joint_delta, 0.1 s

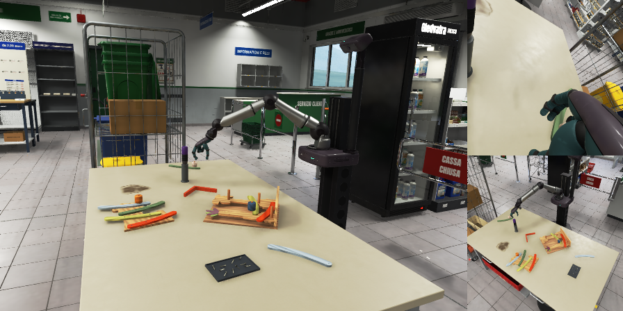R joints 29 62 4 54 -10 31 9, 710 -327 102, -6 2 -100, 86 -51 -6, 54, tips 15 12 125, 24 82 126, 6 81 125, -10 40 66, -21 39 59. Torso joints 645. Base. Camera 1308 1610 573, -38 -90 -22, -92 38 3

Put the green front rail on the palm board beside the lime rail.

R556567528401512510442499t500500500i500500500m500500500r500500499l500500500
